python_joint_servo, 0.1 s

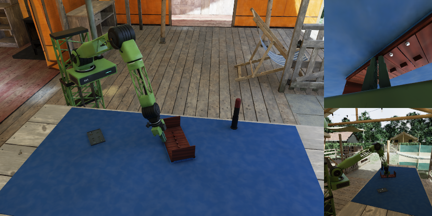R joints 1 61 95 56 12 -86, 983 30 15, 29 17 -94, -51 86 0, 6. Torso joints 727. Base. Camera 1900 -779 1097, -63 54 -56, 67 74 -3
arm.servo_j([0.015, 1.060, 1.666, 0.983, 0.212, -1.496])
arm.gripper.move(0.006)
torso.move(0.727)
base.move(0.000, 0.000, 0.000)

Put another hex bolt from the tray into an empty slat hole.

arm.servo_j([0.015, 1.061, 1.666, 0.985, 0.211, -1.498])
arm.gripper.move(0.000)
